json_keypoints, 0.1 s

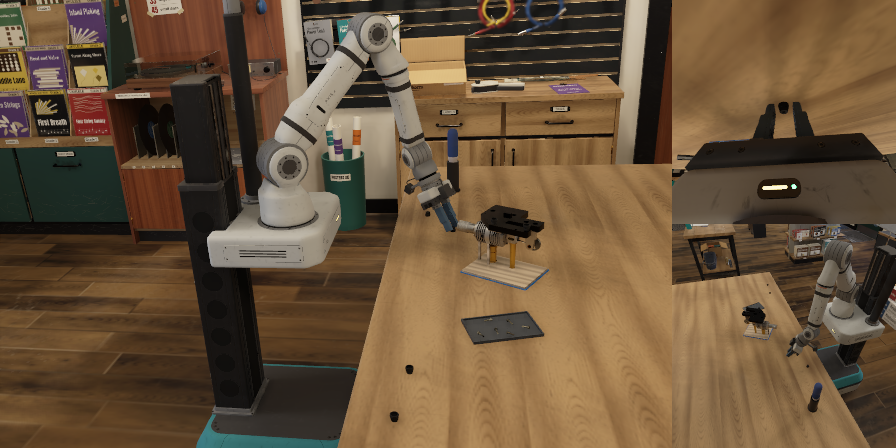R 489 164 18, 43 -25 -87, 50 87 0, 25. Base. Camera 529 -1617 758, -19 91 -38, 98 18 -7
{"arm": {"points": [437.6, 194.1, 121.7, 478.1, 145.0, 17.6, 500.5, 183.8, 17.7]}, "base": [0.0, 0.0, 0.000]}

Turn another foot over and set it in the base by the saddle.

{"arm": {"points": [437.6, 194.2, 121.9, 484.0, 155.2, 17.7, 494.6, 173.6, 17.8]}}
